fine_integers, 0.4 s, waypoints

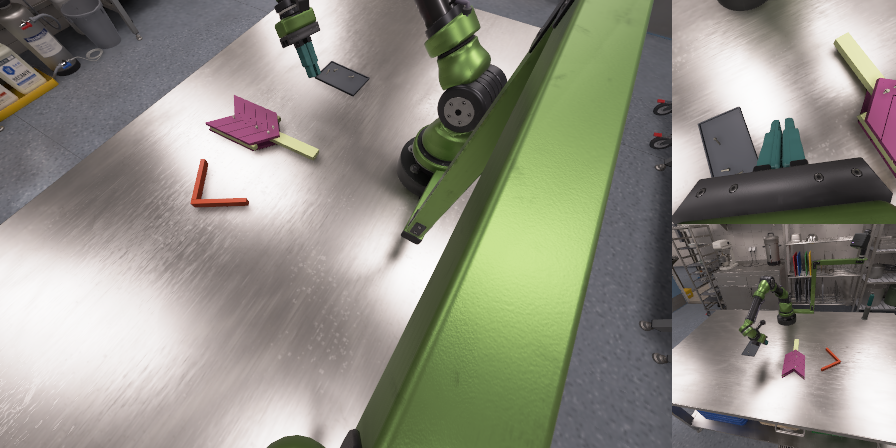R 400 -68 847, -51 17 -84, 29 96 2, 6. Camera 11 450 1282, 21 -34 -92, -85 -52 0
40003,-6818,84684,-3702,-25544,-1350,619

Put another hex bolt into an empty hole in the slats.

44207,1864,85429,-9053,-20426,-5076,373
